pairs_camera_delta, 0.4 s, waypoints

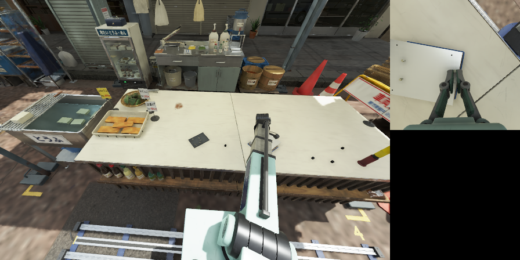R 488 113 951, 26 80 53, -69 54 -48, 6. Base. Head 3 48. Camera 858, 0 -67 -75

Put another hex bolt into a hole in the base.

position x=+0 y=+1 z=+4 rotation rx=+0.6 ry=-0.7 rz=+0.4 grip=-6 | base forward=+0 left=+1 turn_left=+0.0
